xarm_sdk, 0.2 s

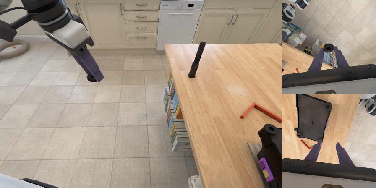R 375 -325 295, 25 6 -97, -25 97 -1, 54. L 432 247 293, 23 -11 -97, 43 90 0, 39. Base. Head 15 47. Camera 147 21 557, 66 18 -73, 26 -97 0
right.set_servo_cartesian([375.3, -325.5, 294.5, -179.6, 15.2, -165.2])
right.set_gripper_position(360)
left.set_servo_cartesian([431.6, 247.5, 292.6, 179.9, 15.0, 154.5])
left.set_gripper_position(261)
base.move(0.0, 0.0, 0.0)
head.move(15.0, 47.0)

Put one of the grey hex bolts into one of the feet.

right.set_servo_cartesian([369.0, -332.8, 294.5, -179.6, 14.8, -166.2])
left.set_servo_cartesian([435.7, 239.5, 292.7, 179.9, 15.1, 153.5])
left.set_gripper_position(1)
base.move(0.0, 0.0, -6.1)
